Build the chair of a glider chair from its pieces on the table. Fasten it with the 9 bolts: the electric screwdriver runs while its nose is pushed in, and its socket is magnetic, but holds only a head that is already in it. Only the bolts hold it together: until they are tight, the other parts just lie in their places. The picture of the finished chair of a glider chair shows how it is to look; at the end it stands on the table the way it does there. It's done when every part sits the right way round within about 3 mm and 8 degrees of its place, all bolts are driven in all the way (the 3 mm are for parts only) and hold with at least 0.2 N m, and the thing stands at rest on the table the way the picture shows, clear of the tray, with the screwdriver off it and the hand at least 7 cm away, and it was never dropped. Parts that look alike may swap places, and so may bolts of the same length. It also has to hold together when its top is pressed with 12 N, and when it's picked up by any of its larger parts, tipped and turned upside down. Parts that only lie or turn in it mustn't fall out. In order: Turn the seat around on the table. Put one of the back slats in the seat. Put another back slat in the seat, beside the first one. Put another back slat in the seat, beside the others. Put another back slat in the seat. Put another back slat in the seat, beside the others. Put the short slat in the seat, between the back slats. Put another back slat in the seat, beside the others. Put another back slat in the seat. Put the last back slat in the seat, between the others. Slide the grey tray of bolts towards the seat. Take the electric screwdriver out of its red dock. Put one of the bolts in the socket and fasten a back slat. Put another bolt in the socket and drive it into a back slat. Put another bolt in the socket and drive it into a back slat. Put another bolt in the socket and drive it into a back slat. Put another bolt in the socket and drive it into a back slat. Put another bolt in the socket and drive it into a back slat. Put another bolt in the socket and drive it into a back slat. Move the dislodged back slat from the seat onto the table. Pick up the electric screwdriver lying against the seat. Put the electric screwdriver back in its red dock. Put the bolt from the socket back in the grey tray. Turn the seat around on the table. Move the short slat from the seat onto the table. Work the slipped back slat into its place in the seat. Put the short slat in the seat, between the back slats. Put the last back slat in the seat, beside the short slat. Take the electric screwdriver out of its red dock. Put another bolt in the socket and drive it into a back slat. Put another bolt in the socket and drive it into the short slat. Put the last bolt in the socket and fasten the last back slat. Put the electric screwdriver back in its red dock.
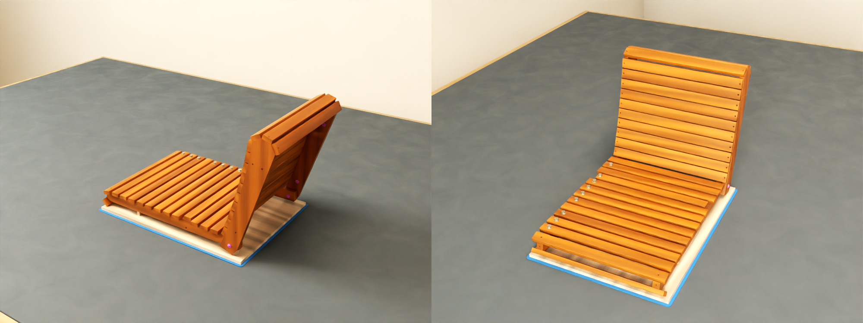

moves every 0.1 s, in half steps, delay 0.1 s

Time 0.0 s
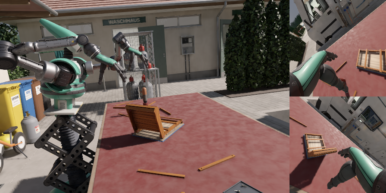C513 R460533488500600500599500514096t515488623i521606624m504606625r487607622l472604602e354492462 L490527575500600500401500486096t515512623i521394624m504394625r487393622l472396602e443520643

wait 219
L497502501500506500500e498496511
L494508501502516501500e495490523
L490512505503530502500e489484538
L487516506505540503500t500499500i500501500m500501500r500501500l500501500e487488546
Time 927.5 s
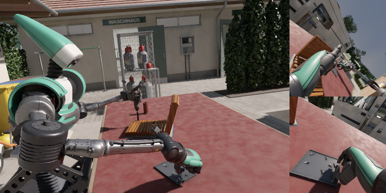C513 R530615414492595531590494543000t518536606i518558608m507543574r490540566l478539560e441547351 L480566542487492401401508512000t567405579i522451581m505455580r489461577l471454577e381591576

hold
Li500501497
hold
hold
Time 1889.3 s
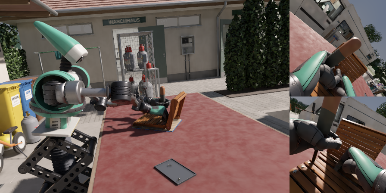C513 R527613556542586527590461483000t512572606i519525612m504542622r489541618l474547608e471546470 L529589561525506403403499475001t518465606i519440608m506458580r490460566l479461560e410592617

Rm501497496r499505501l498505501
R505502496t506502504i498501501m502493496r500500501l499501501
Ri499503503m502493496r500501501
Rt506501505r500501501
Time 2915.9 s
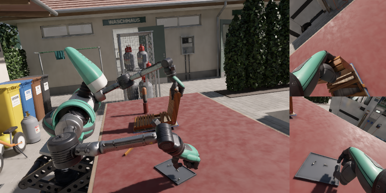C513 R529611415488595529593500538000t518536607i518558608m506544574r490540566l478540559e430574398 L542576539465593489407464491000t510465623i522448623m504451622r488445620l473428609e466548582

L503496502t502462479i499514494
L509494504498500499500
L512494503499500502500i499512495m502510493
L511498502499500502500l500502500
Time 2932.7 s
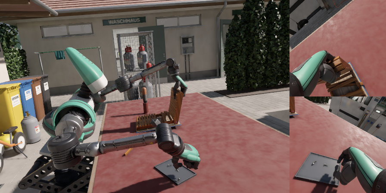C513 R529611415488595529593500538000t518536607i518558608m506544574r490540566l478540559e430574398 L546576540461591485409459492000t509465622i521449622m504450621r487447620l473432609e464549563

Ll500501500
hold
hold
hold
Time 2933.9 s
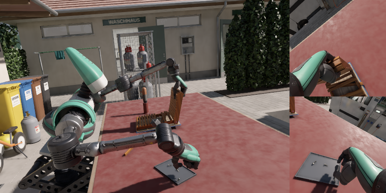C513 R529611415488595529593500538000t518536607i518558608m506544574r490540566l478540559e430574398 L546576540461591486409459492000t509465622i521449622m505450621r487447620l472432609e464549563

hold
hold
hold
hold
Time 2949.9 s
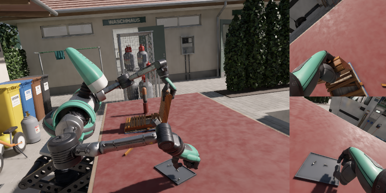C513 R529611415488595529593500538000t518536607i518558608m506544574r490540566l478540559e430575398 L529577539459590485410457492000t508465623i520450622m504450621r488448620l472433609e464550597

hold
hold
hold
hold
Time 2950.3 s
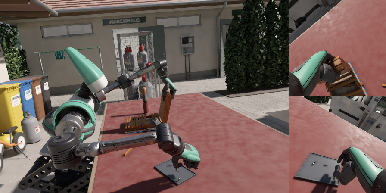C513 R529611415488595529593500538000t518536607i518558608m506544574r490540566l478540559e430575398 L529577539459590485410457492000t508465623i520450622m504450621r488448620l472433609e464550597

hold
hold
hold
hold
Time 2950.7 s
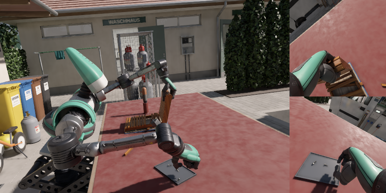C513 R529611415488595529593500538000t518536607i518558608m506544574r490540566l478540559e430575398 L529577539459590485410457492000t508465623i520450622m504450621r488448620l472433609e464550597

hold
hold
hold
hold
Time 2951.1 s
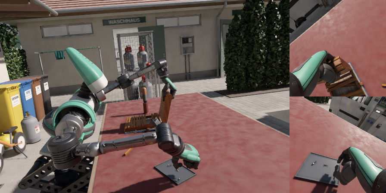C513 R529611415488595529593500538000t518536607i518558608m506544574r490540566l478540559e430575398 L529577539459590485410457492000t508465623i520450622m504450621r488448620l472433609e464550597

hold
hold
hold
hold
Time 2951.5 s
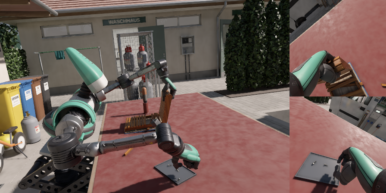C513 R529611415488595529593500538000t518536607i518558608m506544574r490540566l478540559e430575398 L529577539459590485410457492000t508465623i520450622m504450621r488448620l472433609e464550597

hold
hold
hold
hold
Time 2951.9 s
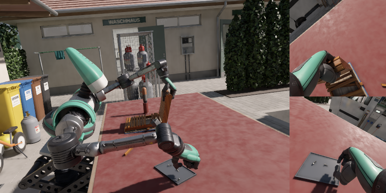C513 R529611415488595529593500538000t518536607i518558608m506544574r490540566l478540559e430575398 L529577539459590485410457492000t508465623i520450622m504450621r488448620l472433609e464550597

hold
hold
hold
hold
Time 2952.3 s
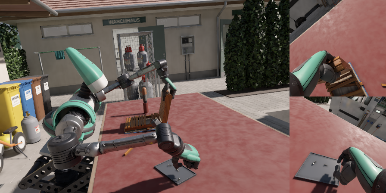C513 R529611415488595529593500538000t518536607i518558608m506544574r490540566l478540559e430575398 L529577539459590485410457492000t508465623i520450622m504450621r488448620l472433609e464550597

hold
hold
hold
hold
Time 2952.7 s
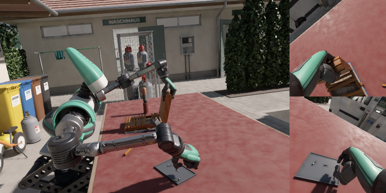C513 R529611415488595529593500538000t518536607i518558608m506544574r490540566l478540559e430575398 L529577539459590485410457492000t508465623i520450622m504450621r488448620l472433609e464550597

hold
hold
hold
hold
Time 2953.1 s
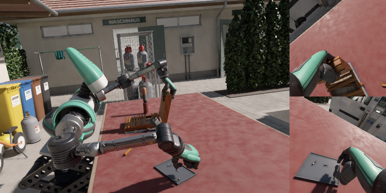C513 R529611415488595529593500538000t518536607i518558608m506544574r490540566l478540559e430575398 L529577539459590485410457492000t508465623i520450622m504450621r488448620l472433609e464550597

hold
Lt506465483
L500498500
L504502501499500502500
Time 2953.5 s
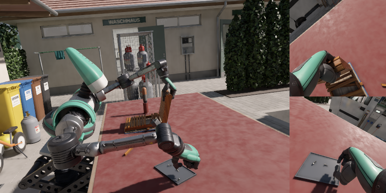C513 R529611415488595529593500538000t518536607i518558608m506544574r490540566l478540559e430575398 L529577539459590485410457492000t508465623i520450622m504450621r488448620l472433609e464550597

L507508500499500504500
L507508500499500504500
L504506501501500503500
L504504501501498503500
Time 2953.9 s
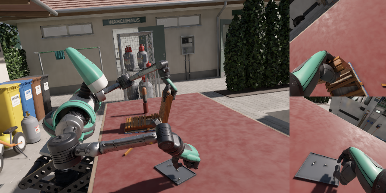C513 R529611415488595529593500538000t518536607i518558608m506544574r490540566l478540559e430575398 L530579539456589485411455493000t508465623i520450622m504450621r488448620l472433609e464551595

L504506501501498503500
L504506501
L504506501499500502500
L503504499499500502500
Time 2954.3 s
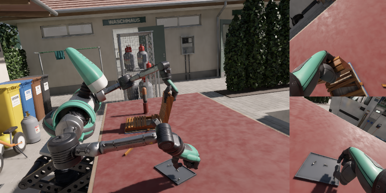C513 R529611415488595529593500538000t518536607i518558608m506544574r490540566l478540559e430575398 L531580540455588485412453493000t508465623i520450622m504450621r488448620l472433609e465551593

L502504501501500503500
L500502500l501502499
L502502501
hold
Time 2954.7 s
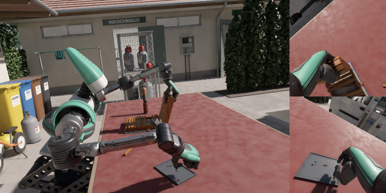C513 R529610415488595529593500538000t518536607i518558608m506544574r490540566l478540559e430574398 L531581540453587485413452493000t508465623i520450622m504450621r488448620l473434609e466552592

Ll501500500
L500502500499498502500
hold
hold
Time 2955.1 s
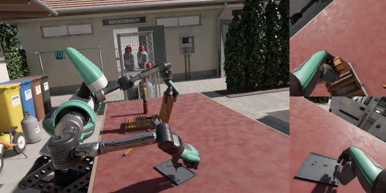C513 R528611415488595529593500538000t518536607i518558608m506544574r490540566l478540559e430575398 L531581540453587485413452493000t508465623i520450622m504450621r488448620l473434608e466552592

L500502500500500500500
hold
hold
Ll499500500
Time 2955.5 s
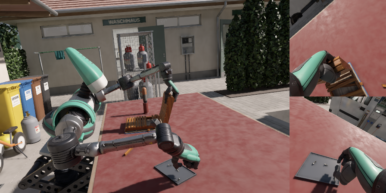C513 R529610415488595529593500538000t518536607i518558608m506544574r490540566l478540559e430575398 L532581540453587485413452493000t508465623i520450622m504451621r488448620l473434608e466552592

hold
hold
hold
hold
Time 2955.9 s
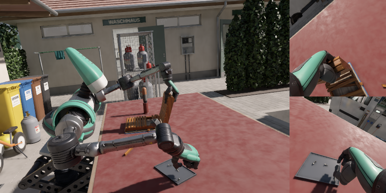C513 R529610415488595529593500538000t518536607i518558608m506544574r490540566l478540559e430575398 L532581540453587485413452493000t508465623i520450622m504451621r488448620l472434608e466552592

hold
hold
hold
hold
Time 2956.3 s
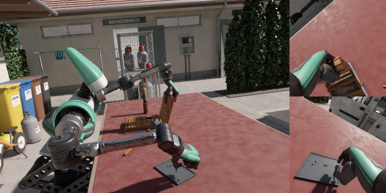C513 R529610415488595529593500538000t518536607i518558608m506544574r490540566l478540559e430575398 L532581540453587485413452493000t508465623i520450622m504451621r488448620l472434608e466552592

hold
hold
hold
hold
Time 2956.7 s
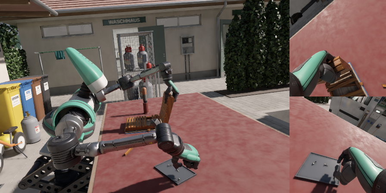C513 R529610415488595529593500538000t518536607i518558608m506544574r490540566l478540559e430575398 L532581540453587485413452493000t508465623i520450622m504451621r488448620l472434608e466552592

hold
hold
hold
Ll501501500
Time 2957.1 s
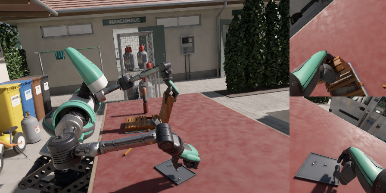C513 R529610415488595529593500538000t518536607i518558608m506544574r490540566l478540559e430575398 L532581540453587485413452493000t508465623i520450622m504451621r488448620l472434608e466552592

hold
hold
hold
hold
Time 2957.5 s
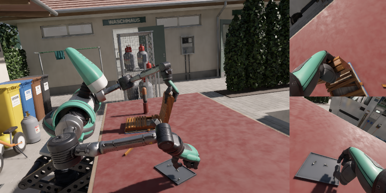C513 R529610415488595529593500538000t518536607i518558608m506544574r490540566l478540559e430575398 L532581540453587485413452493000t508465623i520450622m504451621r488448620l473434608e466552592

hold
hold
hold
hold
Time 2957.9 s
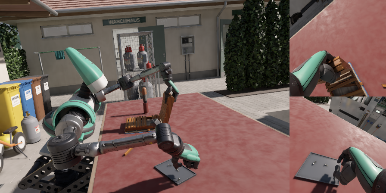C513 R529610415488595529593500538000t518536607i518558608m506544574r490540566l478540559e430575398 L532581540453587485413452493000t508465623i520450622m504451621r488448620l473434608e466552592

Ll499500500
hold
hold
Ll500501500
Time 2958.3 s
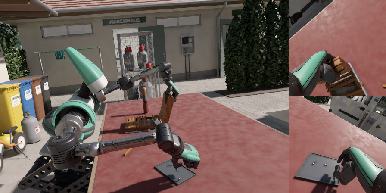C513 R529610415488595529593500538000t518536607i518558608m506544574r490540566l478540559e430575398 L532581540453587485413452493000t508465623i520450622m504451621r488448620l472434608e466552592

hold
hold
hold
hold
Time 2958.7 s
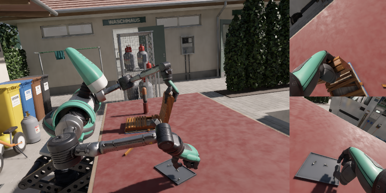C513 R529610415488595529593500538000t518536607i518558608m506544574r490540566l478540559e430575398 L532581540453587485413452493000t508465623i520450622m504451621r488448620l472434608e466552592

hold
hold
hold
hold
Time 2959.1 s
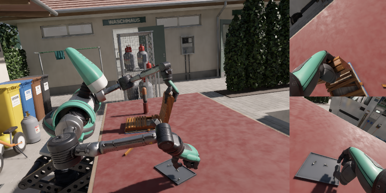C513 R529610415488595529593500538000t518536607i518558608m506544574r490540566l478540559e430575398 L532581540453587485413452493000t508465623i520450622m504451621r488448620l472434608e466552592

hold
hold
hold
hold
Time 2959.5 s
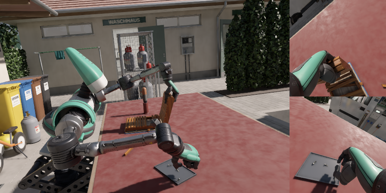C513 R529610415488595529593500538000t518536607i518558608m506544574r490540566l478540559e430575398 L532581540453587485413452493000t508465623i520450622m504451621r488448620l472434608e466552592

hold
hold
Ll501501500
hold
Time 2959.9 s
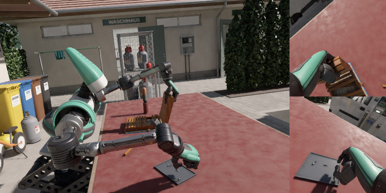C513 R529610415488595529593500538000t518536607i518558608m506544574r490540566l478540559e430575398 L532581540453587485413452493000t508465623i520450622m504451621r488448620l472434608e466552592

hold
hold
hold
hold
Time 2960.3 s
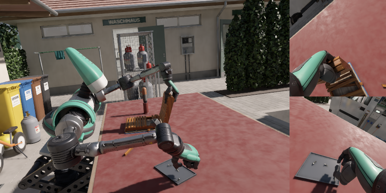C513 R529610415488595529593500538000t518536607i518558608m506544574r490540566l478540559e430575398 L532581540453587485413452493000t508465623i520450622m504451621r488448620l473434608e466552592

hold
hold
hold
hold
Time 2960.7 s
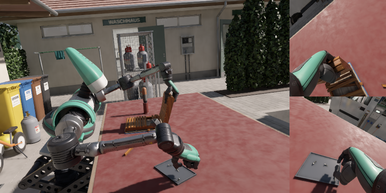C513 R529610415488595529593500538000t518536607i518558608m506544574r490540566l478540559e430575398 L532581540453587485413452493000t508465623i520450622m504451621r488448620l473434608e466552592

hold
hold
hold
Ll499500500
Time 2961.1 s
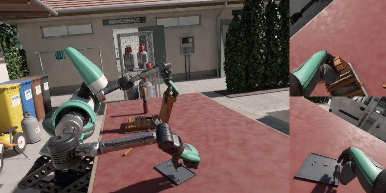C513 R529610415488595529593500538000t518536607i518558608m506544574r490540566l478540559e430575398 L532581540453587485413452493000t508465623i520450622m504451621r488448620l473434608e466552592

hold
hold
Ll500501500
hold
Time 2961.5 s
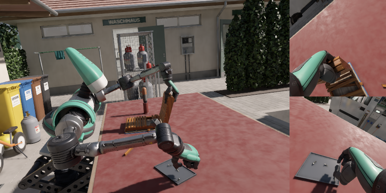C513 R529610415488595529593500538000t518536607i518558608m506544574r490540566l478540559e430575398 L532581540453587485413452493000t508465623i520450622m504451621r488448620l472434608e466552592

hold
hold
hold
hold
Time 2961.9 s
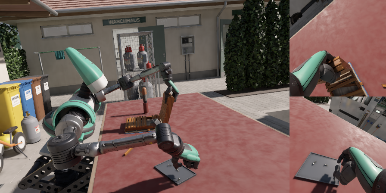C513 R529610415488595529593500538000t518536607i518558608m506544574r490540566l478540559e430575398 L532581540453587485413452493000t508465623i520450622m504451621r488448620l472434608e466552592

hold
hold
hold
Ll501501500
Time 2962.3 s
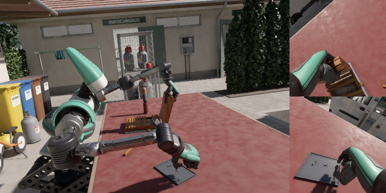C513 R529610415488595529593500538000t518536607i518558608m506544574r490540566l478540559e430575398 L532581540453587485413452493000t508465623i520450622m504451621r488448620l472434608e466552592

hold
hold
hold
hold
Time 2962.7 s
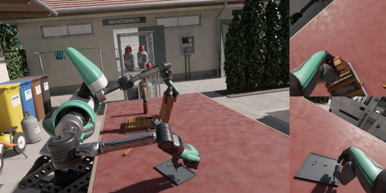C513 R529610415488595529593500538000t518536607i518558608m506544574r490540566l478540559e430575398 L532581540453587485413452493000t508465623i520450622m504451621r488448620l473434608e466552592

hold
hold
hold
hold
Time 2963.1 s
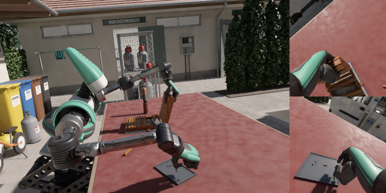C513 R529610415488595529593500538000t518536607i518558608m506544574r490540566l478540559e430575398 L532581540453587485413452493000t508465623i520450622m504451621r488448620l473434608e466552592

hold
hold
hold
hold
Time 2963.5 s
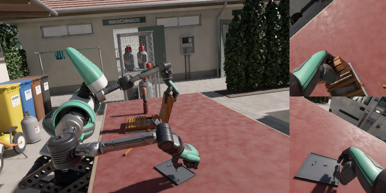C513 R529610415488595529593500538000t518536607i518558608m506544574r490540566l478540559e430575398 L532581540453587485413452493000t508465623i520450622m504451621r488448620l473434608e466552592

hold
hold
hold
hold
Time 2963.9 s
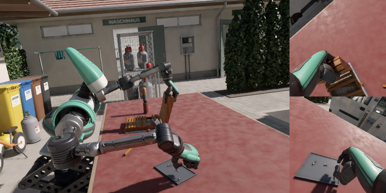C513 R529610415488595529593500538000t518536607i518558608m506544574r490540566l478540559e430575398 L532581540453587485413452493000t508465623i520450622m504451621r488448620l473434608e466552592

Ll499500500
hold
hold
Ll500501500
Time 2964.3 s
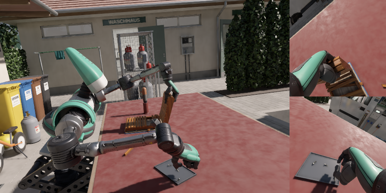C513 R529610415488595529593500538000t518536607i518558608m506544574r490540566l478540559e430575398 L532581540453587485413452493000t508465623i520450622m504451621r488448620l472434608e466552592

hold
hold
hold
hold
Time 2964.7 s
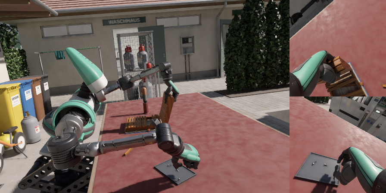C513 R529610415488595529593500538000t518536607i518558608m506544574r490540566l478540559e430575398 L532581540453587485413452493000t508465623i520450622m504451621r488448620l472434608e466552592

hold
hold
Ll501501500
hold
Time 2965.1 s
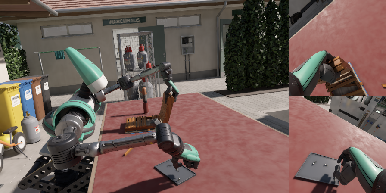C513 R529610415488595529593500538000t518536607i518558608m506544574r490540566l478540559e430575398 L532581540453587485413452493000t508465623i520450622m504451621r488448620l472434608e466552592

hold
hold
hold
hold
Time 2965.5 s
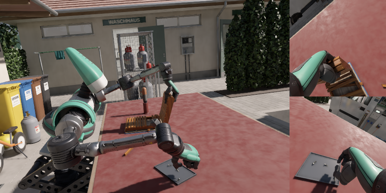C513 R529610415488595529593500538000t518536607i518558608m506544574r490540566l478540559e430575398 L532581540453587485413452493000t508465623i520450622m504451621r488448620l473434608e466552592

hold
hold
hold
hold
